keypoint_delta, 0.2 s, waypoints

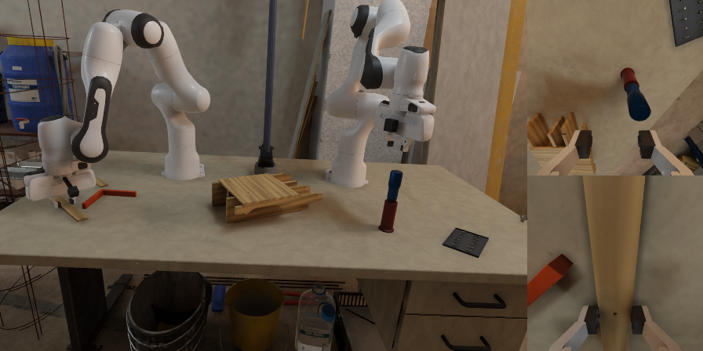R -640 497 1046, 0 100 -1, -67 0 -74, 30. L 428 246 1034, -1 100 0, 43 0 -90, 46. Camera 515, 2 33 94, 100 -5 0

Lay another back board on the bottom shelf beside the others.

R500477499494500495507500509 L500500500501499495498499504
